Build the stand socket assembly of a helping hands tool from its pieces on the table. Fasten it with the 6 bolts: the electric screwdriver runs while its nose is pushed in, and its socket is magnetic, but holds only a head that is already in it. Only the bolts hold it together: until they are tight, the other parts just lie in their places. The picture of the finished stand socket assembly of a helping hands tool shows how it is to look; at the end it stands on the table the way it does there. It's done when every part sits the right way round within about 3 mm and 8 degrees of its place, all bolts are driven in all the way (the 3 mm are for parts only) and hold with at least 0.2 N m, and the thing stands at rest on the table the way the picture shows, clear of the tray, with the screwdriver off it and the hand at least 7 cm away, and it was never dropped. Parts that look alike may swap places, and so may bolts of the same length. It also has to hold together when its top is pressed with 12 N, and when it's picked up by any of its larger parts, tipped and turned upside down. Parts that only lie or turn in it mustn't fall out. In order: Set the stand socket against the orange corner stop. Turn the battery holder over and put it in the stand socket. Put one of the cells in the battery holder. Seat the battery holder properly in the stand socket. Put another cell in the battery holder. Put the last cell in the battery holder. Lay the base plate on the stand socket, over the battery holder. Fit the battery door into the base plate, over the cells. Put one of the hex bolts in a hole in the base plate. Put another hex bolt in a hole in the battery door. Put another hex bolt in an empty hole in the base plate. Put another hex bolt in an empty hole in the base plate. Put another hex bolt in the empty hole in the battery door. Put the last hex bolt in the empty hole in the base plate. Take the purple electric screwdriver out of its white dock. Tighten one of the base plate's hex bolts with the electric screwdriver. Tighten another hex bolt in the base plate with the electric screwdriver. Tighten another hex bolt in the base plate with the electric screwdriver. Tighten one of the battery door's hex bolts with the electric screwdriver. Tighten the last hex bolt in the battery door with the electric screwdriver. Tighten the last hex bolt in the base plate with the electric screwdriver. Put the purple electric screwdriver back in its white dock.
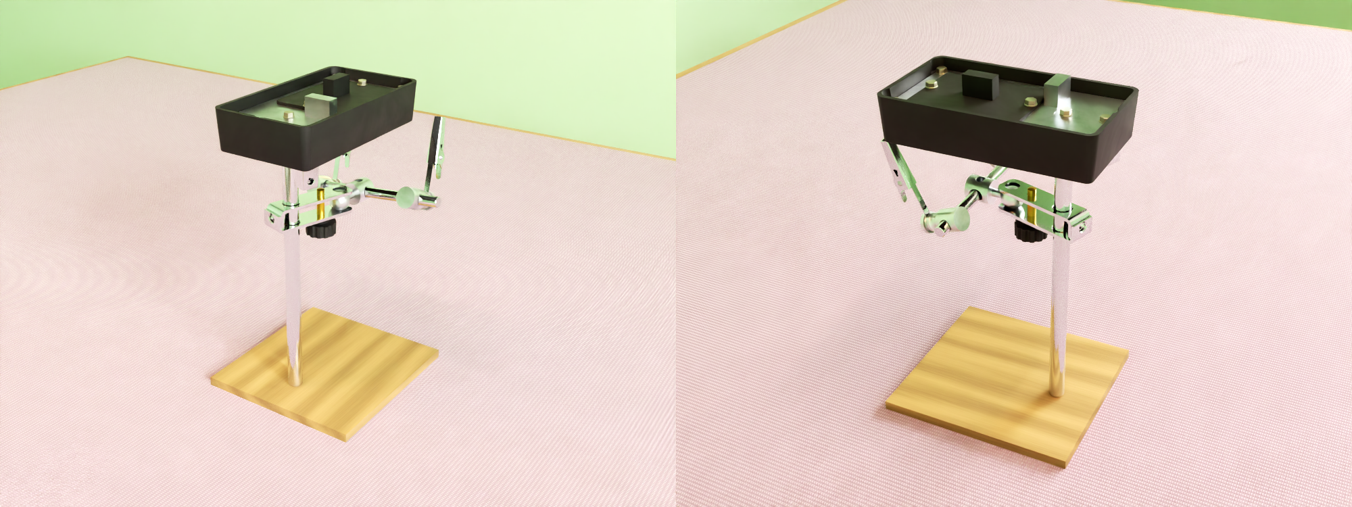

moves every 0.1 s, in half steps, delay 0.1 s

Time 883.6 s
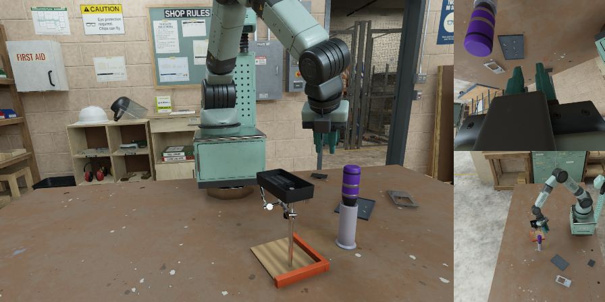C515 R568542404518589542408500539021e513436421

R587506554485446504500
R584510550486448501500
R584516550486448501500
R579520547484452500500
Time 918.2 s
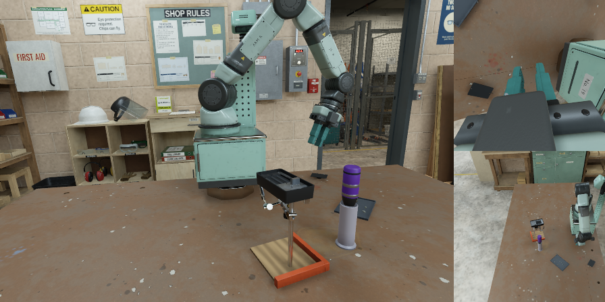C515 R581556469461591484416458466022e557441465

R541552577495460509500
R540558576495462507500
R542568581495460507500
R543574579493462508500
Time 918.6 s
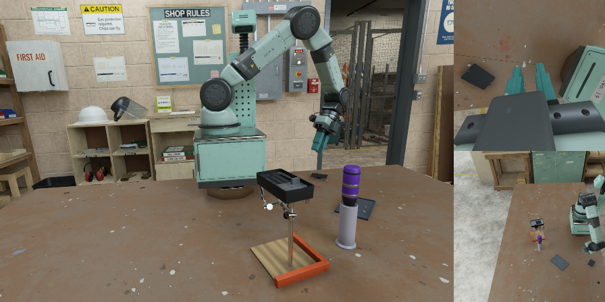C515 R590568485462587470431451446022e570455478

R541576577492462506500
R538570567494466505500
R536568564494468505500e527586563
R530558550495476504500
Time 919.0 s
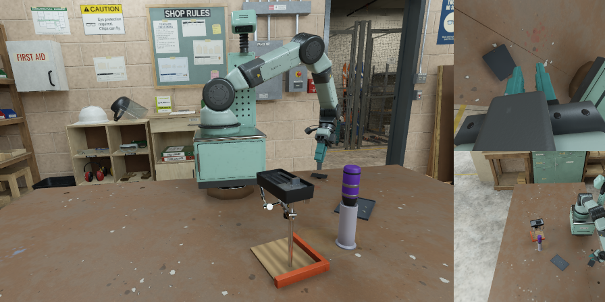C515 R597581499466584457448445434022e577469491

R523548538496482501500
R513534523497488500500
R506520511500492500500
R503510503
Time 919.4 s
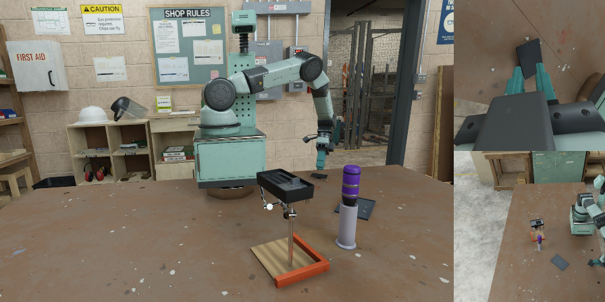C515 R602592508471581450459442430022e579483500

hold
hold
hold
hold
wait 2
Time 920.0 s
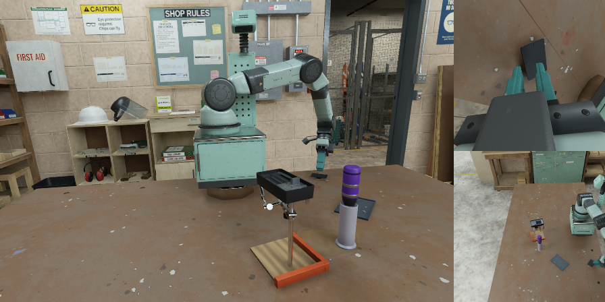C515 R602593508472582450460442429022e580484500

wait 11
R500502497
R500504497
R499508493
R497514490
R496516488
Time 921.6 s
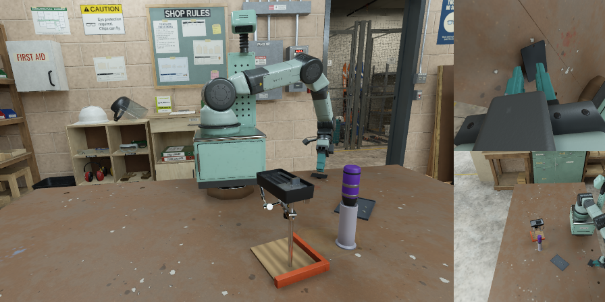C515 R602594507472582450460442429022e580484500

R495516491
R497512493
R498508494
R499502496
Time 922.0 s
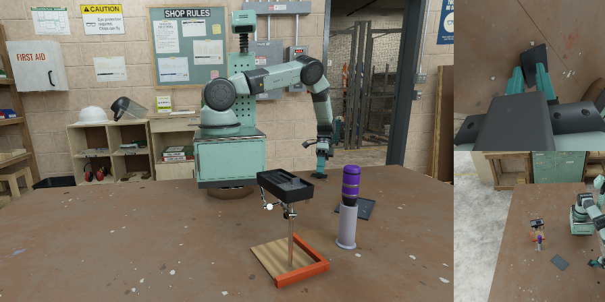C515 R601597505472582450460442429022e580486499

R497496497
R496492495
R497490493
R494490489
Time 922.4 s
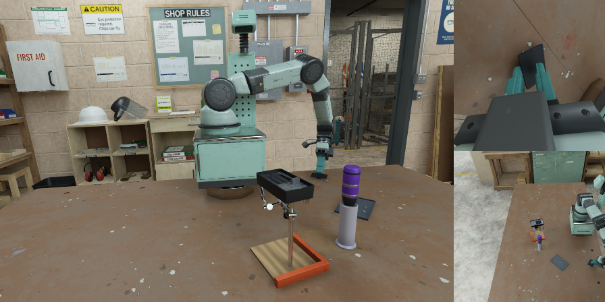C515 R600596504472582450460442429022e580484498

R493492488
R494492489
R495490491
R495488491
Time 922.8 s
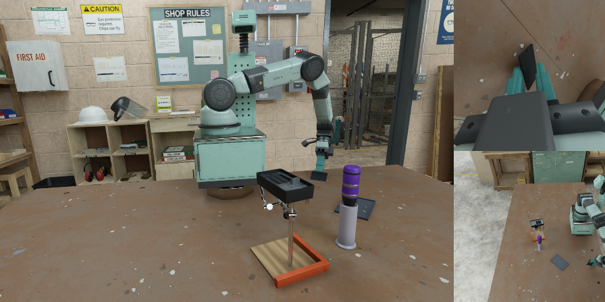C515 R599594502472582450460442429022e580481497

R497490493
R498492494
hold
hold
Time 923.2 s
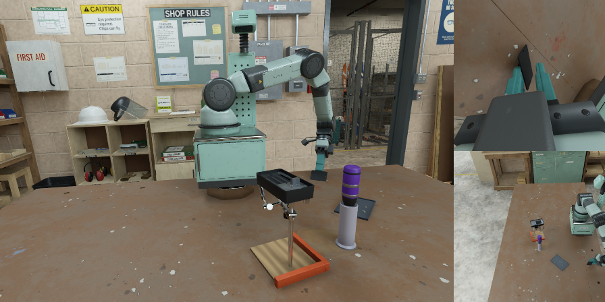C515 R599592500472582450460442429022e579479496

hold
R500500500500500500478
hold
hold
